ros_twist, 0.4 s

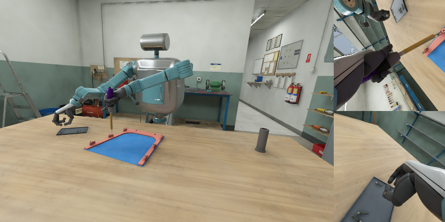R 680 -279 33, 21 20 -96, 70 -71 1, 0, tips 18 37 107, 19 57 108, 6 43 74. L 658 39 189, 88 32 -36, -33 94 4, 0, tips 66 -96 79, 21 -30 75, 5 -27 62. Base. Camera 1187 598 353, -89 -40 -24, -42 91 4

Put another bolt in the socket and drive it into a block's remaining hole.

right_twist: {linear: {x: 0.000, y: 0.000, z: 0.000}, angular: {x: 0.00, y: 0.00, z: 0.00}}
right_gripper: {position: 0.000}
right_thumb: {thumb_x: 0.000, thumb_y: 0.000, thumb_z: 0.000}
right_index: {index_x: 0.000, index_y: 0.000, index_z: 0.000}
right_middle: {middle_x: 0.000, middle_y: 0.000, middle_z: 0.000}
left_twist: {linear: {x: -0.003, y: 0.002, z: -0.015}, angular: {x: 0.00, y: 0.00, z: 0.00}}
left_gripper: {position: 0.000}
left_thumb: {thumb_x: 0.000, thumb_y: 0.000, thumb_z: 0.000}
left_index: {index_x: 0.000, index_y: 0.000, index_z: 0.000}
left_middle: {middle_x: 0.000, middle_y: 0.000, middle_z: 0.000}
cmd_vel: {linear: {x: 0.000, y: 0.000}, angular: {z: 0.000}}
